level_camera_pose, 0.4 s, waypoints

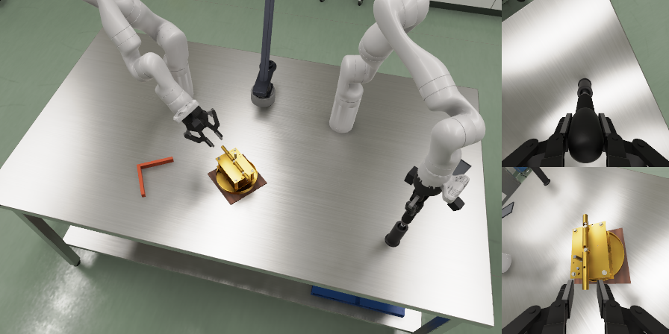R -139 1073 837, 58 77 -26, -76 40 -51, 30. L 446 998 537, 2 100 -4, -70 -1 -71, 34. Camera 1235, -1 83 56, 100 1 0
R465768459558577474424540449030 L611749384502600496430499429034

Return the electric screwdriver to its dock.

L611756384502600496430499429024
